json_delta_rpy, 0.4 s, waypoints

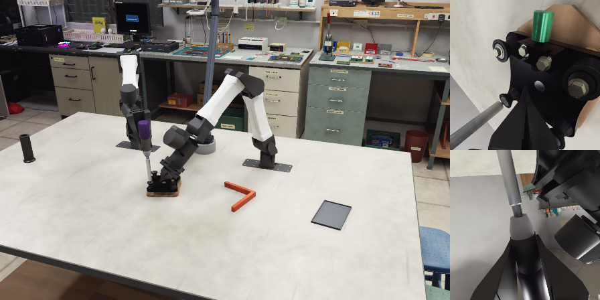R 426 -38 195, 68 71 -20, -72 69 4, 31. L 382 -16 43, 35 -55 -76, -9 78 -61, 0. Camera 1578 656 777, -86 -30 -41, -33 94 -1

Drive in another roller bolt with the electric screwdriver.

{"right": {"position": {"x": -5.2, "y": -0.8, "z": -0.5}, "rotation": {"roll": 0.4, "pitch": -2.2, "yaw": 0.0}, "grip": 0.28}, "left": {"position": {"x": -0.1, "y": 0.2, "z": 0.0}}}
